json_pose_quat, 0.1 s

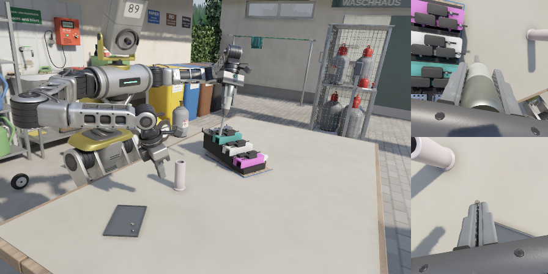R 448 -207 116, 6 30 -95, 89 -46 -9, 2. L 464 209 292, 11 -27 -96, -47 -86 19, 34. Base. Camera 963 -850 526, -46 83 -32, 86 51 7
{"right": {"position": [0.448, -0.207, 0.116], "rotation": [0.116, -0.847, -0.509, -0.103], "gripper": 0.002}, "left": {"position": [0.464, 0.209, 0.292], "rotation": [0.120, 0.962, -0.232, 0.085], "gripper": 0.034}, "base": [0.000, 0.000, 0.000]}

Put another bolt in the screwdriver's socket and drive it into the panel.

{"right": {"position": [0.454, -0.160, 0.131], "rotation": [0.155, -0.826, -0.519, -0.154], "gripper": 0.000}, "left": {"position": [0.481, 0.169, 0.290], "rotation": [0.187, 0.953, -0.224, 0.082], "gripper": 0.024}}
